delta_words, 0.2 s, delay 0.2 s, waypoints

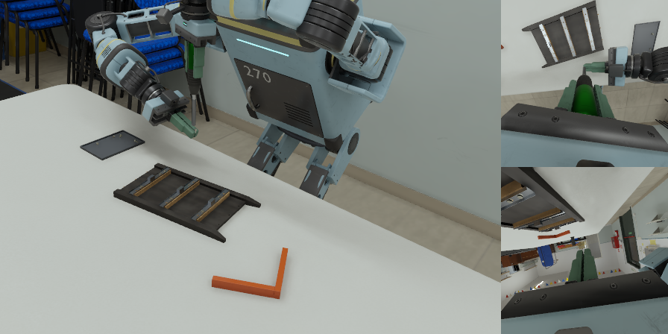R -100 580 1159, 74 36 -57, 61 0 79, 2. L -97 414 1146, 0 100 0, -53 0 85, 31. Base. Camera 1461, 4 50 87, 100 -8 0

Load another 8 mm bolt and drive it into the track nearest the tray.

R right 1 close 2 L right 4 down 8 away 3 tipaway 0 close 31 B500500500
